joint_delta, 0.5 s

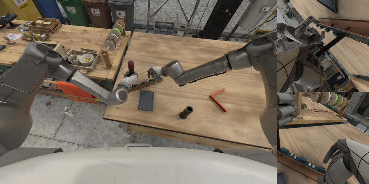R joints 74 48 -117 98 3 -20 119, 620 -89 37, -10 24 -97, 92 39 0, 21, tips 15 25 122, 17 77 123, 6 47 80, -11 43 72. L joints 71 35 -123 105 -33 -83 43, 627 73 133, 94 34 -8, -33 93 12, 0, tips 23 -68 113, 22 -45 68, 6 -43 69, -11 -41 63. Torso joints 753. Base. Head 0 58. Camera 125 0 677, 53 0 -85, 0 -100 0

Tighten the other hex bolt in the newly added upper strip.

R496498502497498500500499t500499500m500500500r500500500 L489503494490468487535500t501497498i500500499m501493495r500497496 T502 B500500500
